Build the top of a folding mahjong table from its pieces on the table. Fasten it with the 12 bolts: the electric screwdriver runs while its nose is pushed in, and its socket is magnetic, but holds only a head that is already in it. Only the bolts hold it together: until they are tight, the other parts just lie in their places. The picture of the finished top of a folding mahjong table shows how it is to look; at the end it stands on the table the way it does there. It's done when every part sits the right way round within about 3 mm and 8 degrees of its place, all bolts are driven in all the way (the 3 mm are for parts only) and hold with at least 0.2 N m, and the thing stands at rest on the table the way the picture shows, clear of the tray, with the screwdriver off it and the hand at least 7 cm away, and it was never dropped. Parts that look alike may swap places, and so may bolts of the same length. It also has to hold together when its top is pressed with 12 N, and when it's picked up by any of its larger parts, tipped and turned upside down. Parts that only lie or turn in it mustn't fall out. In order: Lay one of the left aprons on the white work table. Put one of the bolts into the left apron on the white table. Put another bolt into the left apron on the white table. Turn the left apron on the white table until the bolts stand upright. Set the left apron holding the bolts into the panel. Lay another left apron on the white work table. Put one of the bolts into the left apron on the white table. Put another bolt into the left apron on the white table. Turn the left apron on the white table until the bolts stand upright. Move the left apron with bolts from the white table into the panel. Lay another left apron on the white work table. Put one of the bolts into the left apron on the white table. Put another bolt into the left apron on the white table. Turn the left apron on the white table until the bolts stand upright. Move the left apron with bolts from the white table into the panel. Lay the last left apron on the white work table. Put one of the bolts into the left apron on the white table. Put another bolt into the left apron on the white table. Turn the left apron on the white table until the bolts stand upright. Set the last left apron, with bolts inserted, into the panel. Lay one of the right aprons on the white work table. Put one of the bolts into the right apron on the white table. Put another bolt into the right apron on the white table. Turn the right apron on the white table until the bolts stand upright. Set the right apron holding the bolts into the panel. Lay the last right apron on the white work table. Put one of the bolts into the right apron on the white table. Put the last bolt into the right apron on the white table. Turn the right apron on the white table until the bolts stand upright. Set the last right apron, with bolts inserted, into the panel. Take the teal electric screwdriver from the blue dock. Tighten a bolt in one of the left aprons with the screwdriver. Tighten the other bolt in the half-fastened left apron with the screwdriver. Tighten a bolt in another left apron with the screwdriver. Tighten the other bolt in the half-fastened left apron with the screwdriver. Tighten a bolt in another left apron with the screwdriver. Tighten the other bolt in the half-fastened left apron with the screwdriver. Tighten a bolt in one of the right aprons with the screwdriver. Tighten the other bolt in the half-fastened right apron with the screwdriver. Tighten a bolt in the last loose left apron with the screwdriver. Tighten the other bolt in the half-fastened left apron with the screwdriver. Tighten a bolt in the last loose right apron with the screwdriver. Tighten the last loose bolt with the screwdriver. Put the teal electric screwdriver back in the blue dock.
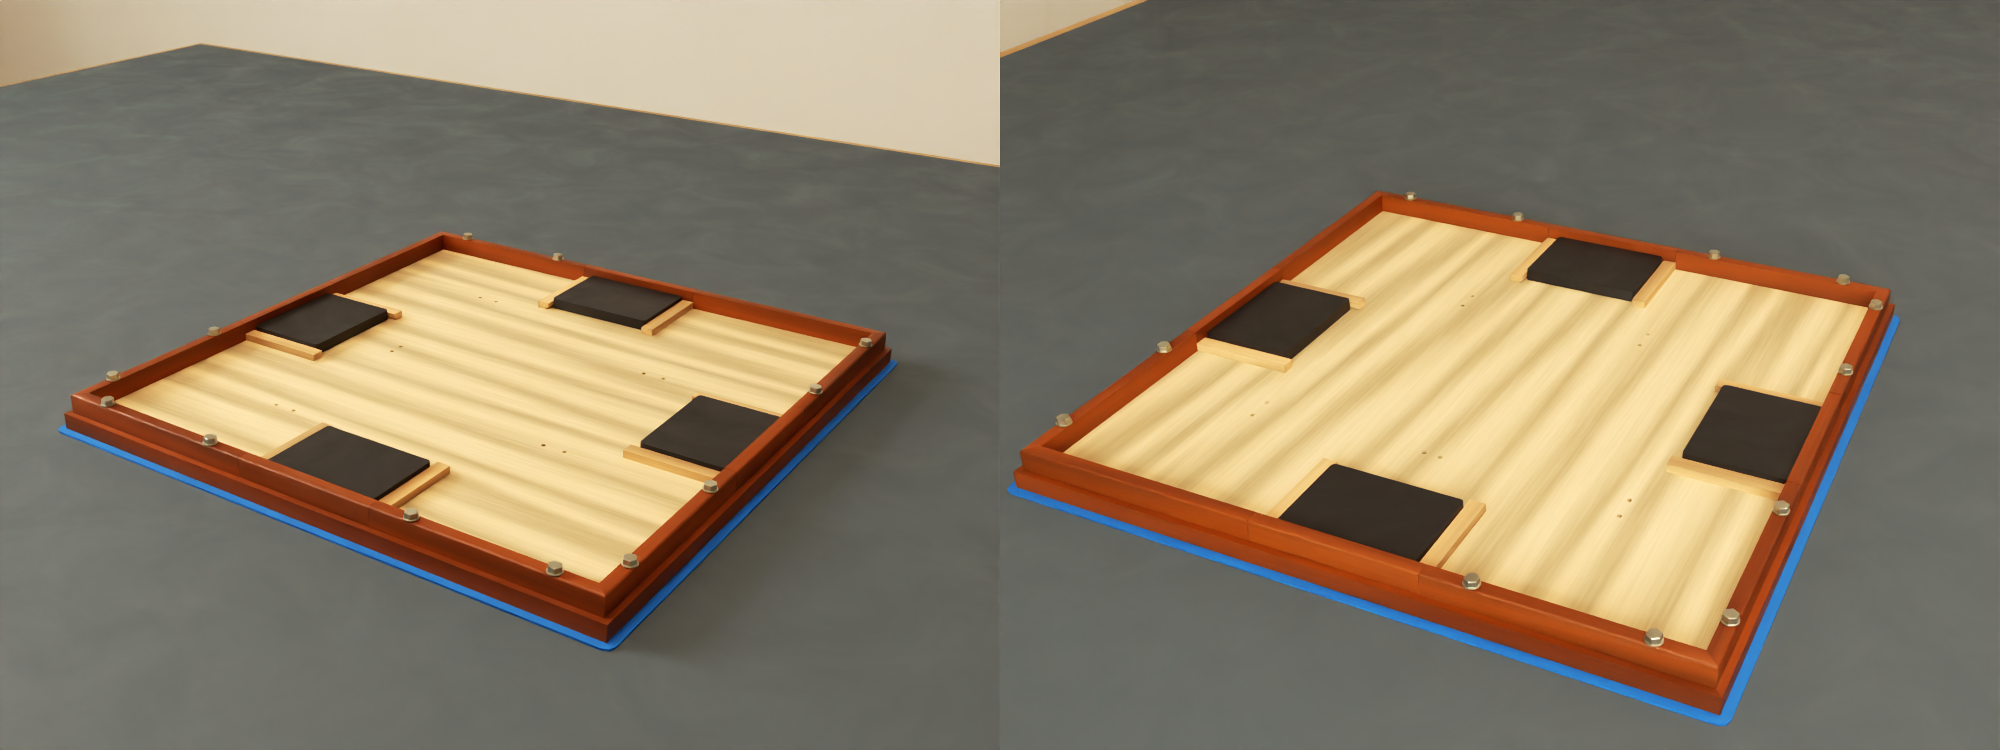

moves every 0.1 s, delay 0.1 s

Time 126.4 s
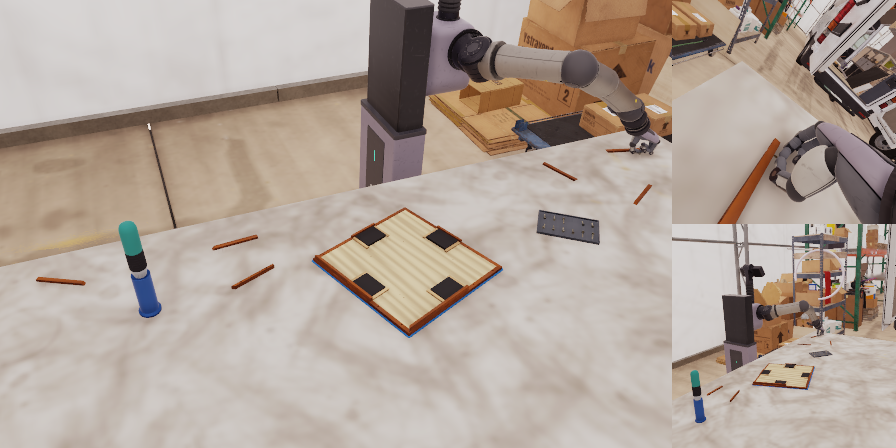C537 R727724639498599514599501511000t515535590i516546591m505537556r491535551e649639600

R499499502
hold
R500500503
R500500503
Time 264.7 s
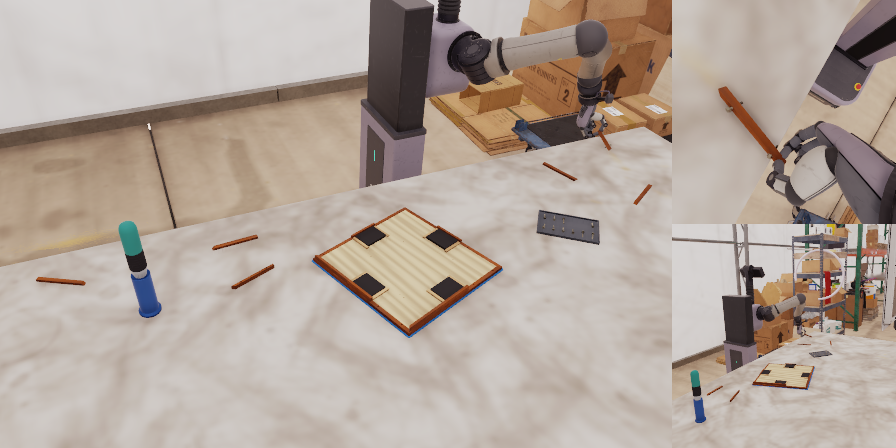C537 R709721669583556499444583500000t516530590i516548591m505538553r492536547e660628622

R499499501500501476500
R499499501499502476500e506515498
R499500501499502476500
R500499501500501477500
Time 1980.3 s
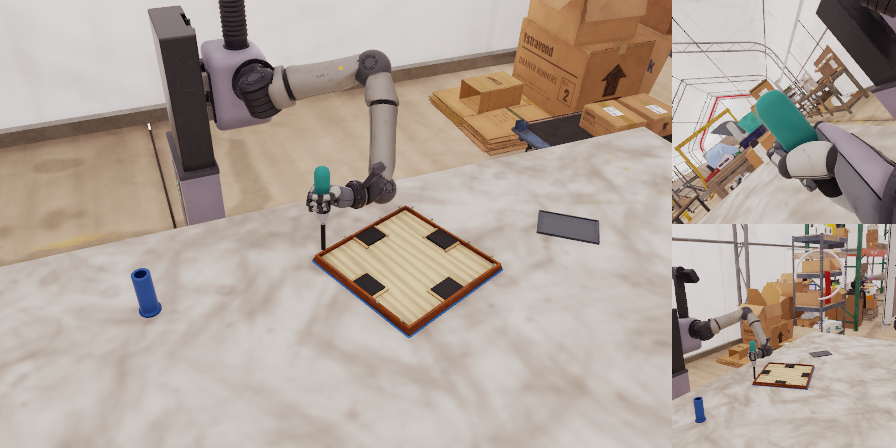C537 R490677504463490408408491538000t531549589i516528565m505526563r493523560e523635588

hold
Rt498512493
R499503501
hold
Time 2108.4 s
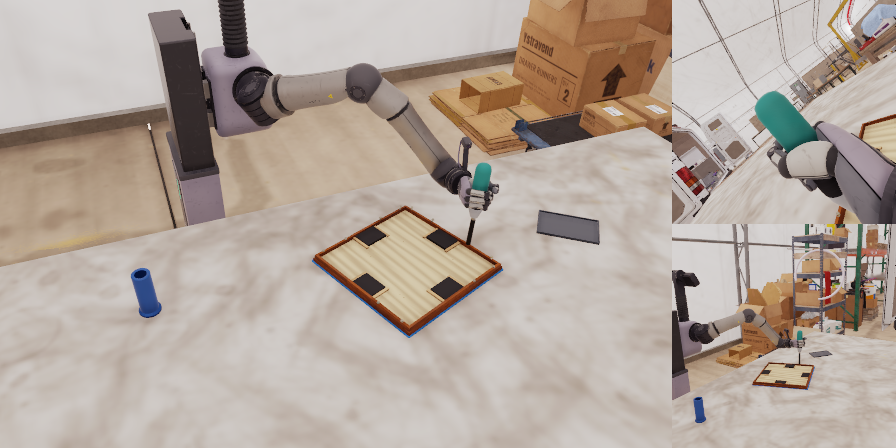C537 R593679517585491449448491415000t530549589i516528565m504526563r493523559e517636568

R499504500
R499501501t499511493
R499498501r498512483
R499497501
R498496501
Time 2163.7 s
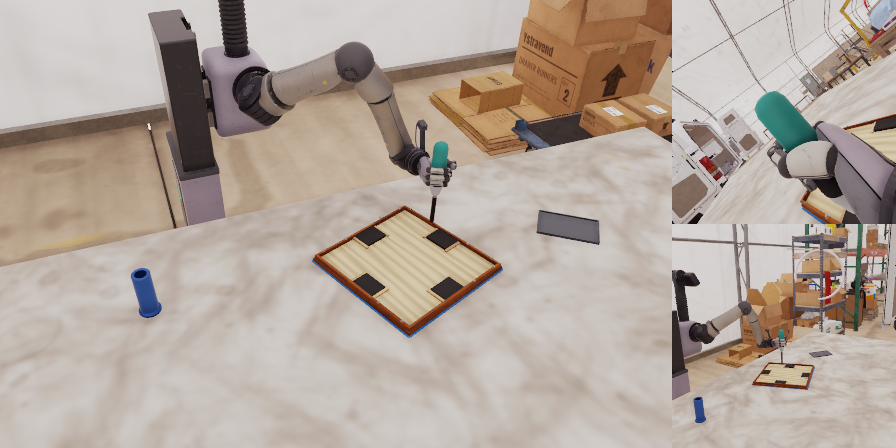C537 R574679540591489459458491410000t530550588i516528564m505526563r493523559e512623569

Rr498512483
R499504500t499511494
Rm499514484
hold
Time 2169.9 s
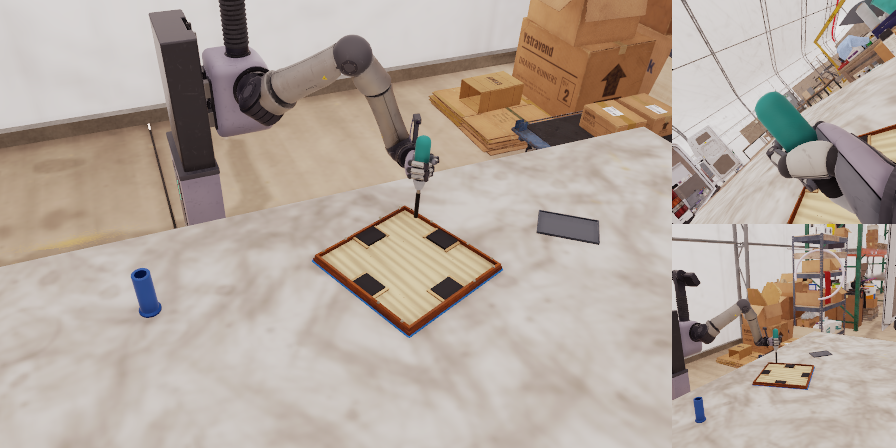C537 R561675539577488438437491423000t531549589i516528564m505526563r493523559e510620572

R464495499500523500500e502494528
R464495499500522500500t497512493e502495528
R465496498500522500500m499514484e502496528
R467496498500521500500e501497525
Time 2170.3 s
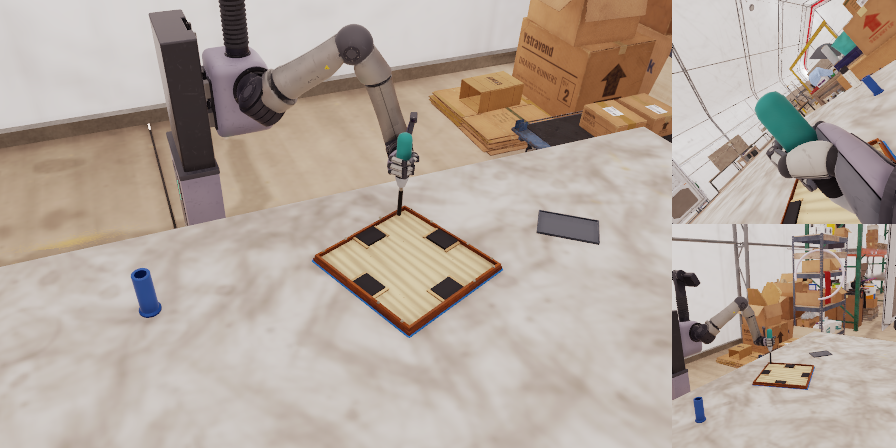C537 R548674537559488420419490442000t531549589i516528564m505526563r493523559e511617582

R471496498501519500500e501498522
R477496498501515500500i501508477e500499518
R483497498501510500500r498512483
R489498499500506500500e500501510
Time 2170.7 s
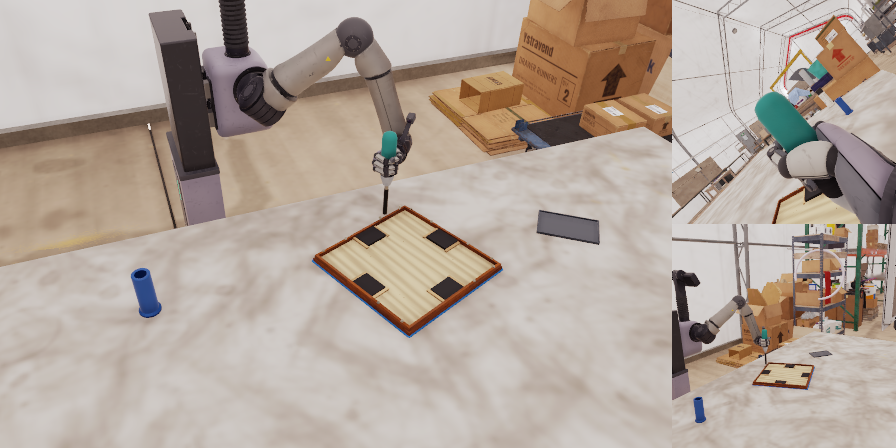C537 R537673536539487409408490462000t530549589i516528564m504526563r493523559e511616590

R494498500
Rm501514484
R499498501501501500500r499512483
hold
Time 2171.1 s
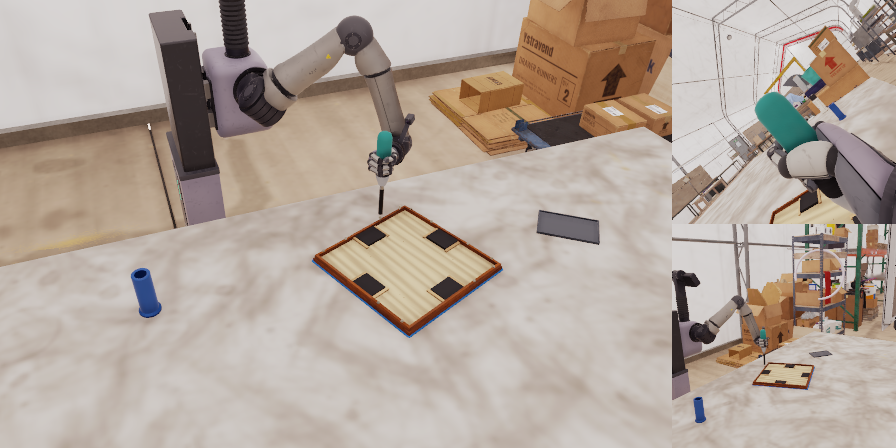C537 R534673536535487407406490466000t530549589i516528564m505526563r492523559e511617593

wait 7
Rt498512493
hold
hold
hold
Rr500512483
hold
Rt499511493m500514484
hold
Rr499512483
hold
hold
hold
hold
Rt498511494m499514484
R499499501
R499500501r498512483
R499501501
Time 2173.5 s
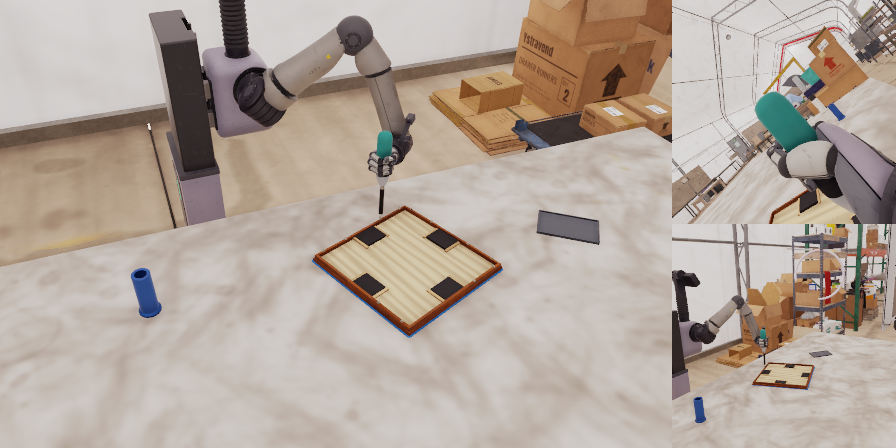C537 R534673535534487407406490467000t531550588i516528564m504526563r493523559e511617592

R500503501
R500504501
R500504501i500508477
R499503501m501514484
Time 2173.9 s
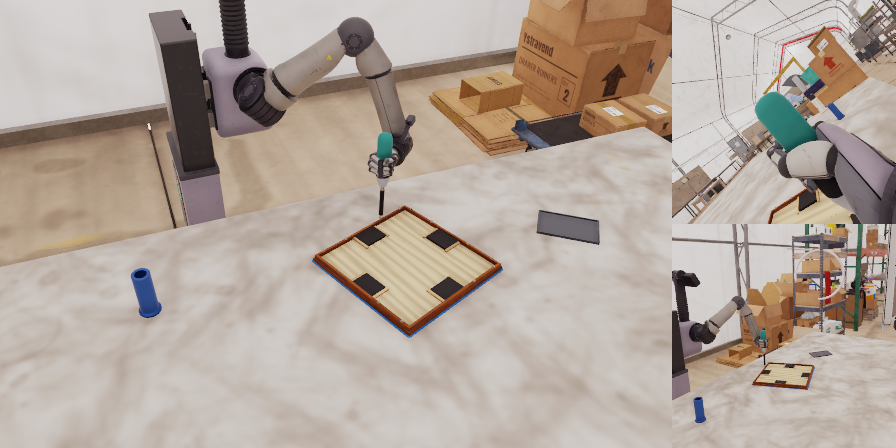C537 R534674536534487407406490467000t531550588i516528564m504526563r493523559e512618592

Rt497511494
R499500501
Rr499512483
hold
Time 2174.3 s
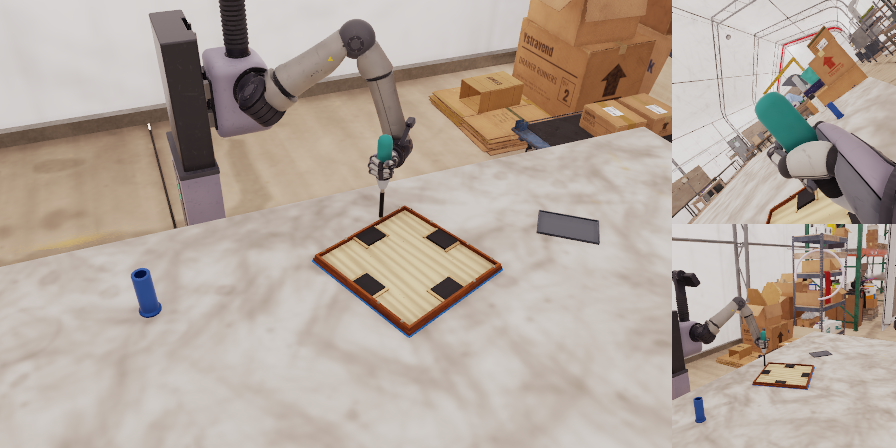C537 R535675536534487407406490467000t530550588i516528564m505526563r493523559e513619592

hold
hold
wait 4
R498499500
hold
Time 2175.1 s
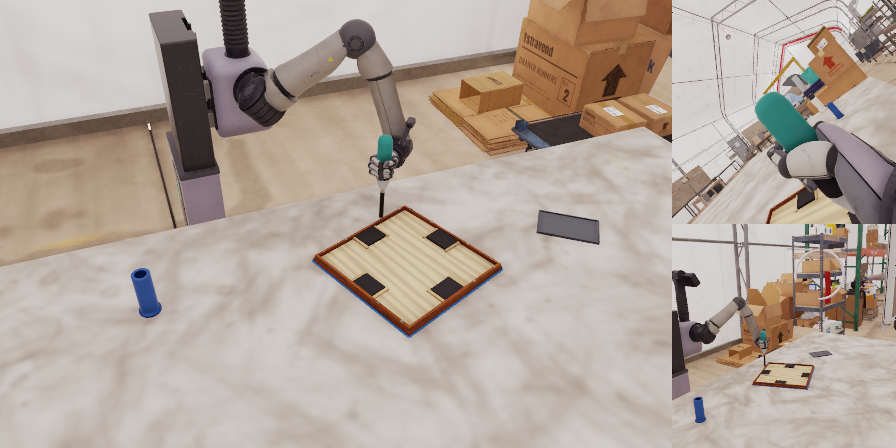C537 R535675536534487407406490467000t530550588i516528564m505526563r493523559e513619592

hold
R497499500t499511493r500512483
hold
R497499500
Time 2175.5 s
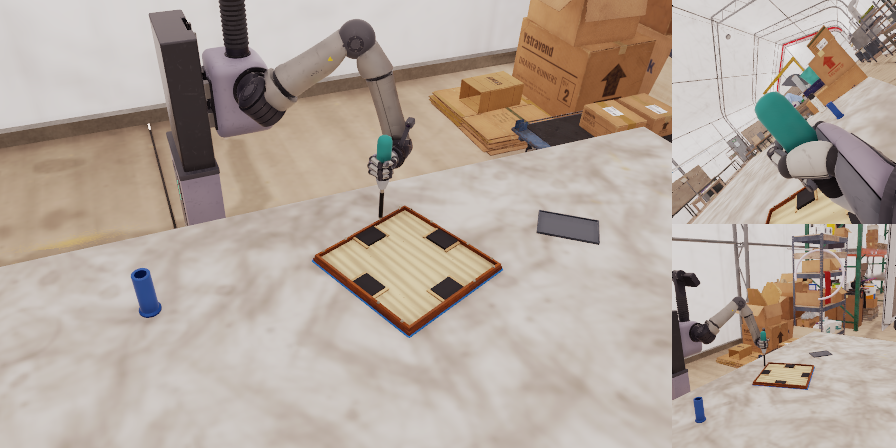C537 R534675535534488407406490467000t531550588i516528564m505526563r493523559e513619592

R497499500t498511494i501508477
Rm499514484
R498499500r499512483
hold
R499500500
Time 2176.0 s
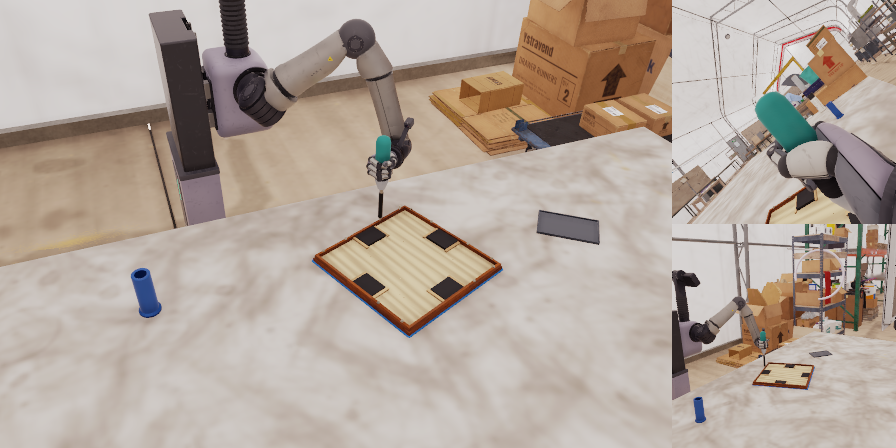C537 R534675535534488407406491467000t531550588i516528564m504526563r493523559e513618592

R499501501
R500502501
R500503501m500514484r498512483
R500503501
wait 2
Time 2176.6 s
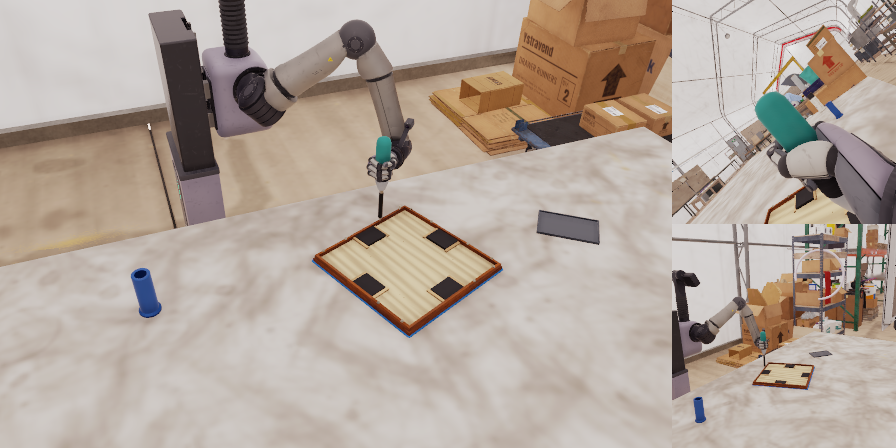C537 R534676535534488407406491467000t531550588i516528564m504526563r493523559e513619592

hold
R500499501
R500498502m501514484
R500497502
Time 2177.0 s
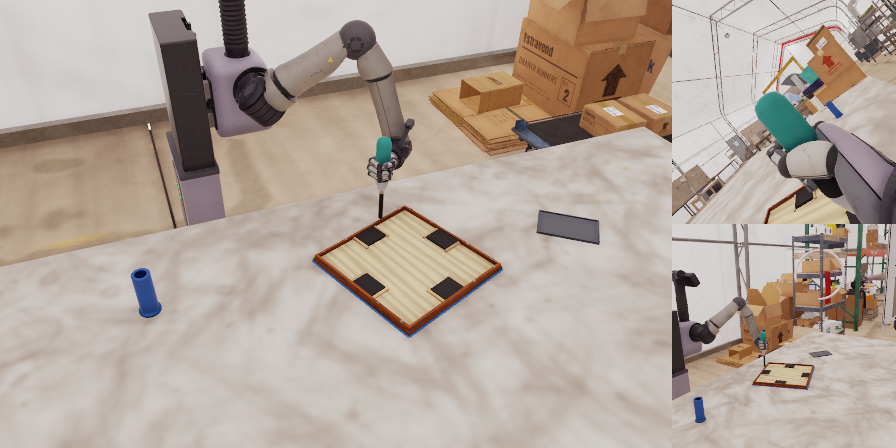C537 R534676535534488407406491467000t531550588i516528564m504526563r493523559e513619592

hold
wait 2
Ri500508477r499512483
hold
Rm500514484
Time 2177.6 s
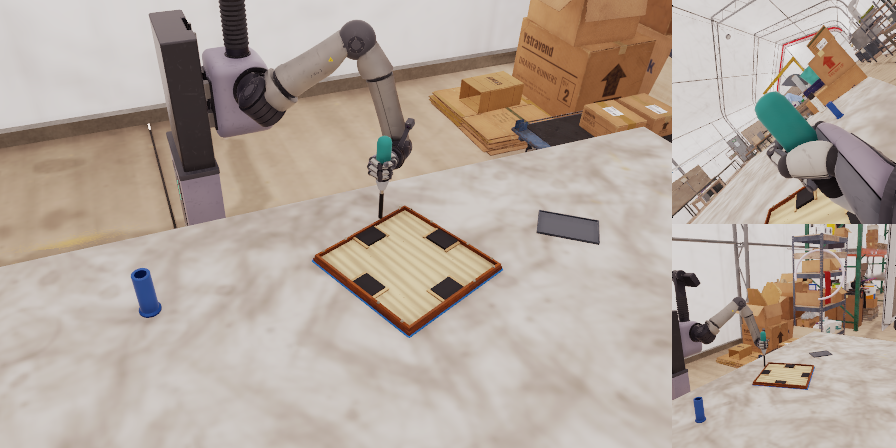C537 R534676535534487407406490467000t530550588i516528564m505526563r493523559e513619592

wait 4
Rt497511494
R499499501m499514484
R499501501
R499502500
R499503500
R499503500
hold
R499502500
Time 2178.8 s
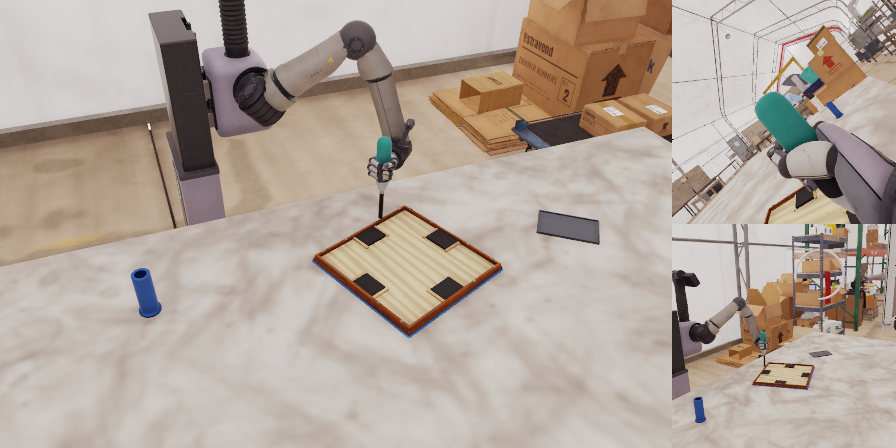C537 R534676535534488407406491467000t530550589i516528564m504526563r493523559e513619592

R499502500m501514484
R499503501t498511493
hold
hold
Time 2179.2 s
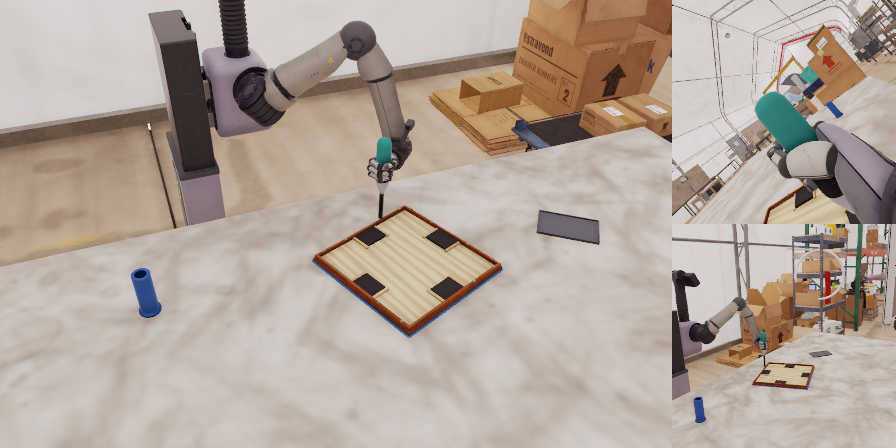C537 R534677535534488407406491467000t530550588i516528564m505526563r493523559e513620592

hold
R500502500
Rt499511494i501508477
R499503501
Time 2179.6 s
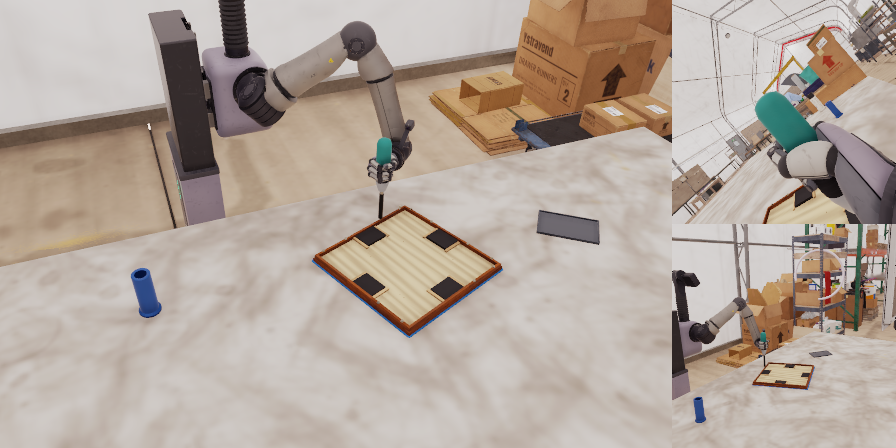C537 R534677535534488407406491467000t530550588i516528564m505526563r493523559e513620592

hold
R499502501
Rm499514484r499512483
R499502501
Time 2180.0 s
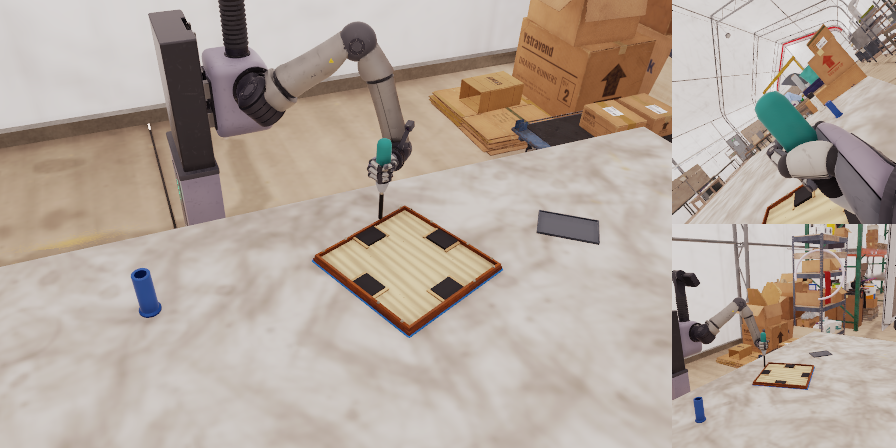C537 R534677535534488407406491467000t531550588i516528564m505526563r493523559e514620592

R499503501
hold
hold
hold
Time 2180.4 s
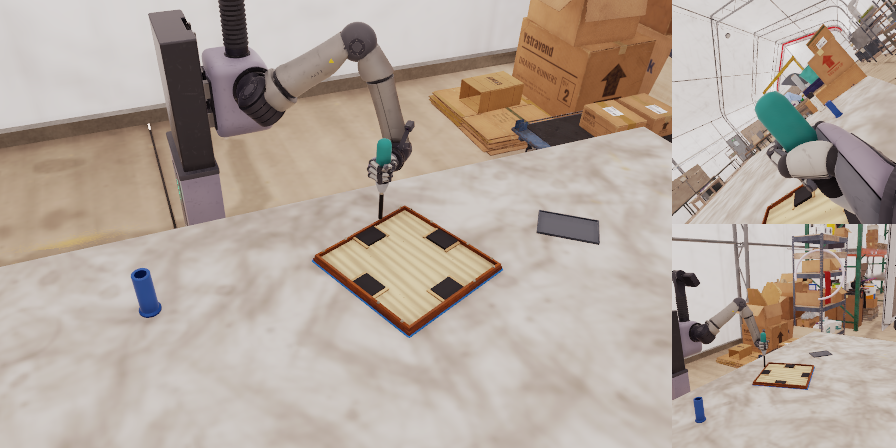C537 R534678535534488407406491467000t531550588i516528564m504526563r493523559e514620592

hold
hold
R500503501
hold
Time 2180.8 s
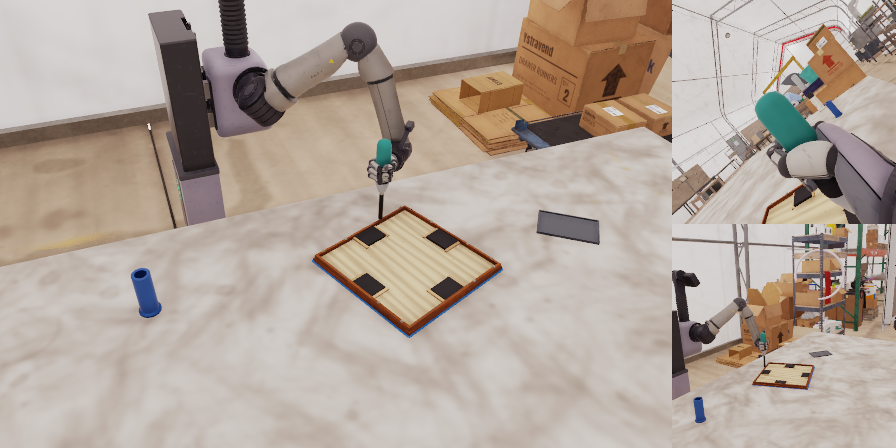C537 R534678535534488407406491467000t531550588i516528564m504526563r493523559e514620592

hold
Ri500508477m500514484
Rt497511494
R499503501
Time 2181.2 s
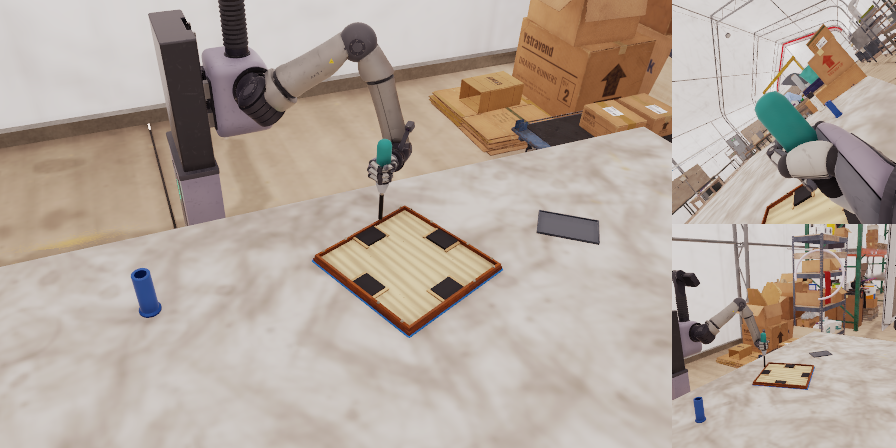C537 R534678535534488407406491467000t531550588i516528564m504526563r493523559e514620592

hold
hold
hold
hold
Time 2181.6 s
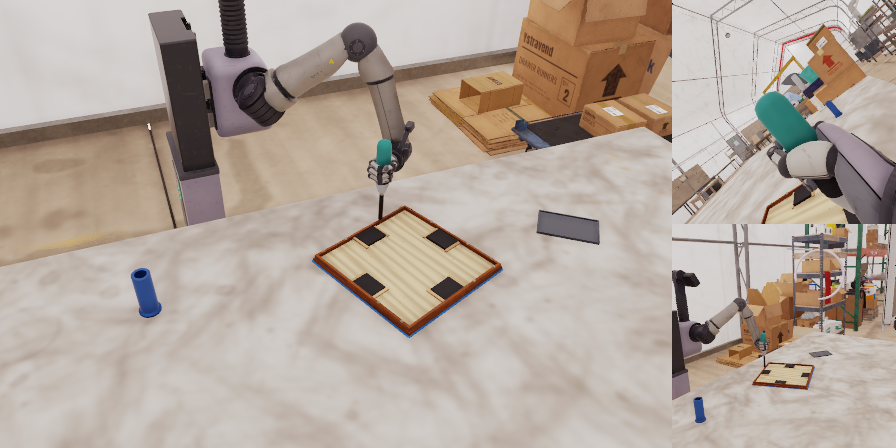C537 R534678535534488407406491467000t530550588i516528564m504526563r493523559e514621592

hold
R499503501m501514484
hold
hold
